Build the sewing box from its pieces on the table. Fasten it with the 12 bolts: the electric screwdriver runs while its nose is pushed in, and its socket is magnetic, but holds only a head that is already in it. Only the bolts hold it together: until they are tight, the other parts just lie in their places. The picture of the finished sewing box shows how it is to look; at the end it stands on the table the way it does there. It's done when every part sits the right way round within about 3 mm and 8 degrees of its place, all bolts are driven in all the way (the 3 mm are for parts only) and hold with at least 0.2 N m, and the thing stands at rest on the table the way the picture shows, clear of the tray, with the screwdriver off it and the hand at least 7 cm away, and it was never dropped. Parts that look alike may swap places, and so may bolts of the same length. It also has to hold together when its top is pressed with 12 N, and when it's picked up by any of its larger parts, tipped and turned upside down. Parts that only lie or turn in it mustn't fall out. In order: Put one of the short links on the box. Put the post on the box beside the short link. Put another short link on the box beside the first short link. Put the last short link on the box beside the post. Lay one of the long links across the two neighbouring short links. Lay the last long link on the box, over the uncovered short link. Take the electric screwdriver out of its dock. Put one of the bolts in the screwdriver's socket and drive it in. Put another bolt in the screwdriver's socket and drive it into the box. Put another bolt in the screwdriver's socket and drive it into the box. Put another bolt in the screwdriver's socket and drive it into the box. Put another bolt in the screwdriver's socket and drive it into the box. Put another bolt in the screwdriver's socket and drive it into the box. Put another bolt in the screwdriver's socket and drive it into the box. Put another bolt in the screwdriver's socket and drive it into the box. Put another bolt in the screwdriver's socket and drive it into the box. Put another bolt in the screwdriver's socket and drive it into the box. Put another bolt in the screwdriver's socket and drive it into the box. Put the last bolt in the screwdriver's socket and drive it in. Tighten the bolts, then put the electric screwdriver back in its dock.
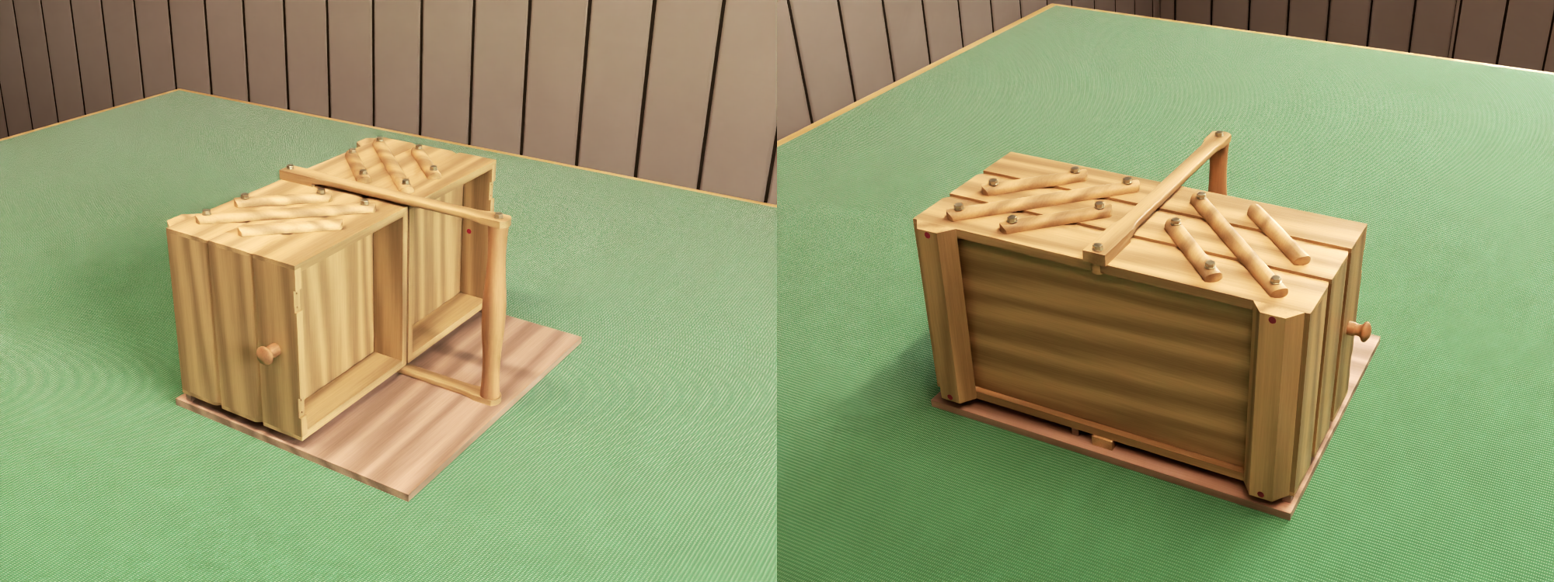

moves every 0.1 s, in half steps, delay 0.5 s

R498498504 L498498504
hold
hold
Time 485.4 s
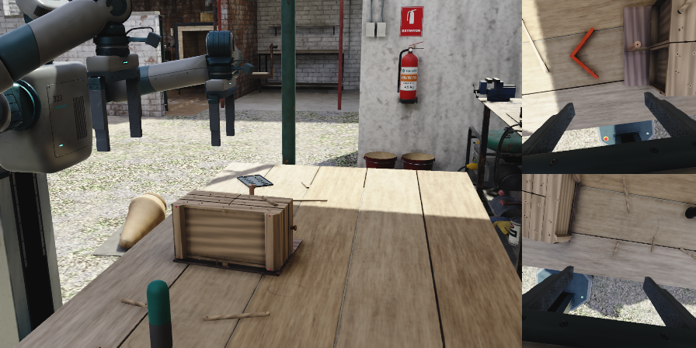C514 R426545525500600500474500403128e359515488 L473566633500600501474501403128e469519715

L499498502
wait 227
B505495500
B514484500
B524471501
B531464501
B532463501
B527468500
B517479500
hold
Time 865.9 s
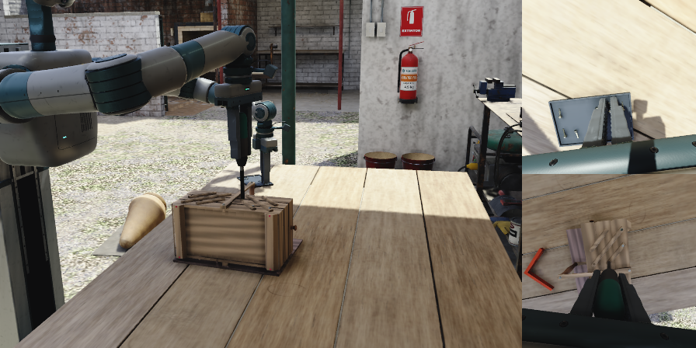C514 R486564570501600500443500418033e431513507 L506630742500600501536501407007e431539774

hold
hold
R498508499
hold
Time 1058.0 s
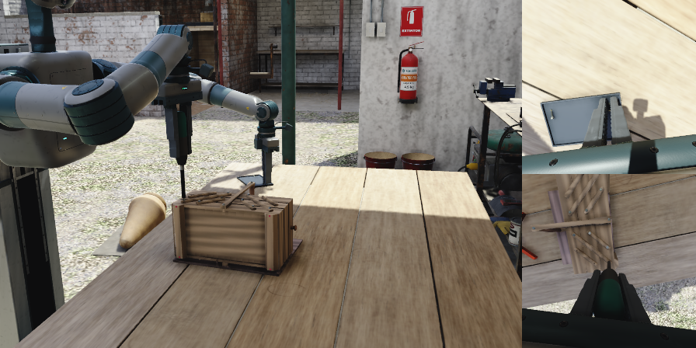C514 R450563572500600500443500418033e424524496 L508630738499600500535501406007e433541772

hold
hold
hold
R498504499
R498506499
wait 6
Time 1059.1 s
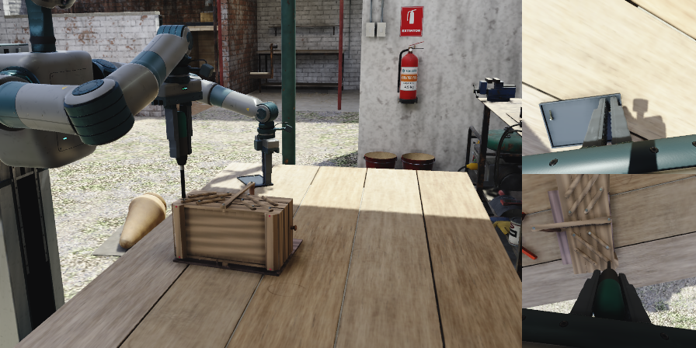C514 R450563572500600500443500418033e424524497 L508630738499600500535501406007e433541772

hold
hold
R496504498
R496506498
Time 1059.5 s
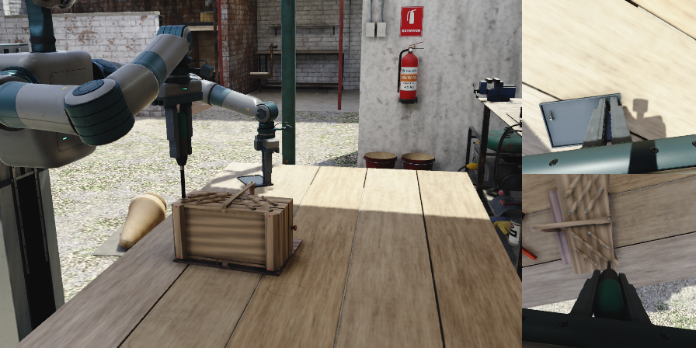C514 R450563572500600500443500418033e424524497 L508630738499600500535501406007e433541772

hold
hold
hold
hold
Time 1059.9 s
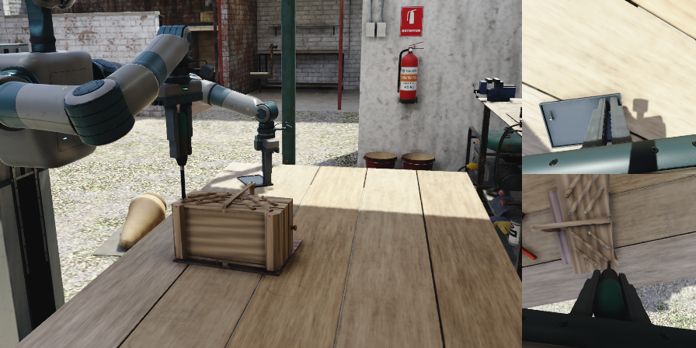C514 R450563572500600500443500418033e424524497 L508630738499600500535501406007e433541772

hold
R498506499
hold
hold
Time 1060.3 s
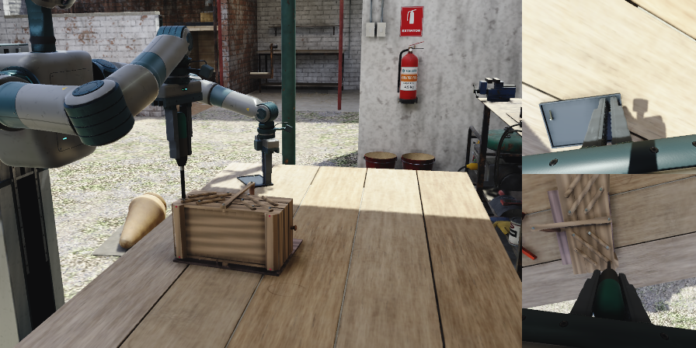C514 R450563572500600500443500418033e424524496 L508630738499600500535501406007e433541772

hold
hold
hold
R496506498
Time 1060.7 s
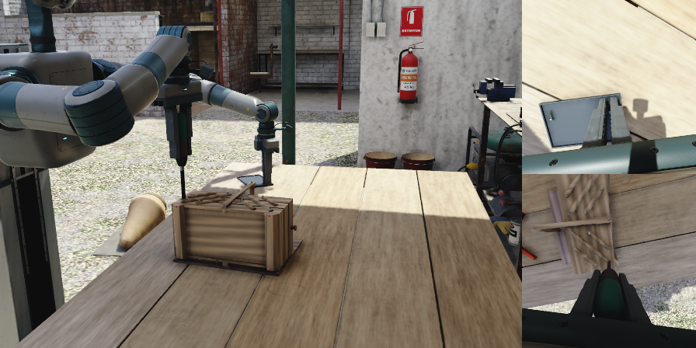C514 R450563572500600500443500418033e424524496 L508630738499600500535501406007e433541772

hold
hold
hold
hold
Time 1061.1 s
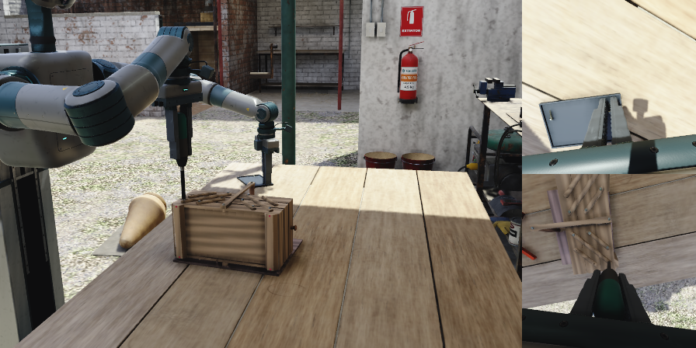C514 R450564572500600500443500418033e424524497 L508630738499600500535501406007e433541772

R499506497
hold
hold
hold
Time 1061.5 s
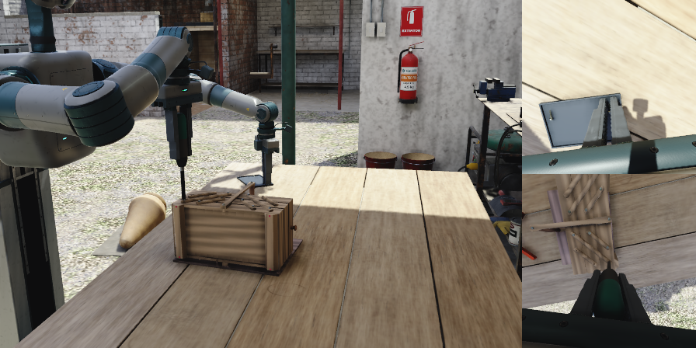C514 R450564572500600500443500418033e424524496 L508630738499600500535501406007e433541772

L499500497
L499500497500500500493
R496506498
hold
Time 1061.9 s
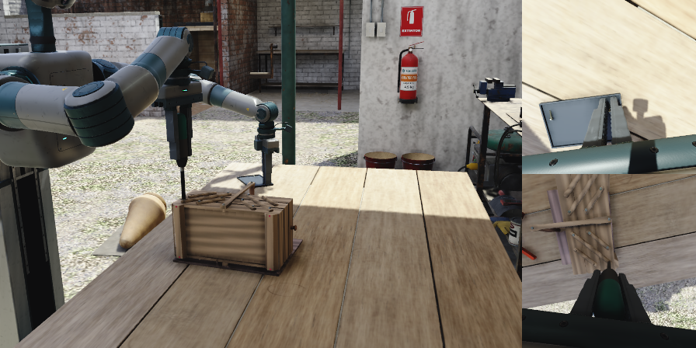C514 R450564572500600500443500418033e424525496 L508630738499600500535501406007e433541772

hold
hold
hold
hold
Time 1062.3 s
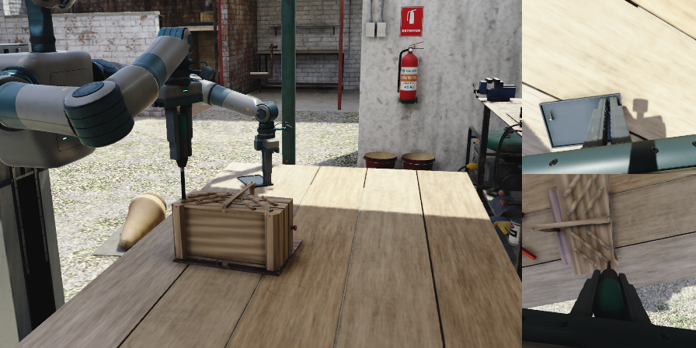C514 R450564572500600501443500418033e424525496 L508630738499600500535500406001e433542772

R498506499
hold
hold
L498500499
